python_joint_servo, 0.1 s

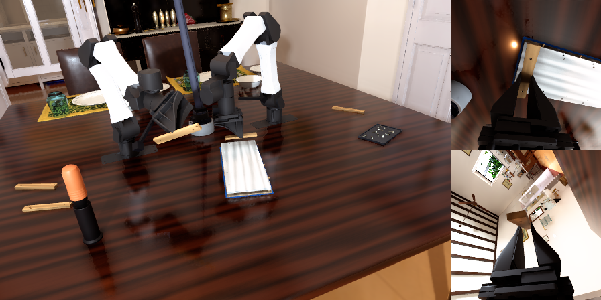R joints 26 -21 150 -39 100 -56, 439 -191 214, 96 27 -1, -16 53 -83, 18. L joints 61 8 111 61 90 -43, 216 80 56, -1 0 -100, 97 -24 -1, 18. Camera 1188 -324 542, -84 29 -46, 36 93 -7
right.servo_j([0.446, -0.361, 2.626, -0.683, 1.743, -0.978])
right.gripper.move(0.018)
left.servo_j([1.062, 0.143, 1.933, 1.070, 1.566, -0.751])
left.gripper.move(0.018)

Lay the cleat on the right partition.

right.gripper.move(0.008)
left.servo_j([1.105, 0.141, 1.983, 1.026, 1.566, -0.764])
left.gripper.move(0.008)
